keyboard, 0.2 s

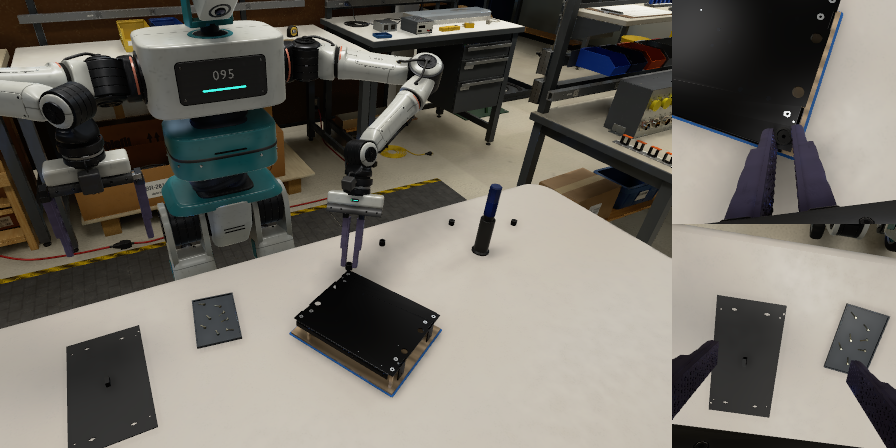R -413 521 696, -1 100 0, 89 0 45, 128. L 48 698 860, -7 91 -41, -98 0 18, 16. Base. Camera 782, 1 57 82, 100 -2 0

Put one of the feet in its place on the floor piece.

L> f1 x16
